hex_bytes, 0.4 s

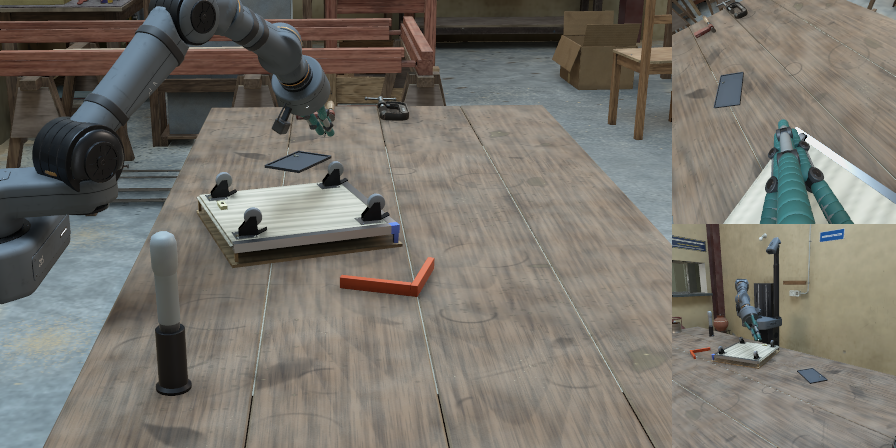R -25 488 1998, 26 66 71, 94 -35 -2, 9. Base. Camera 649, 0 33 94, 100 1 0

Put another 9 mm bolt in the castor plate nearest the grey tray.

69F79E7B791FA6C616EFF800800800
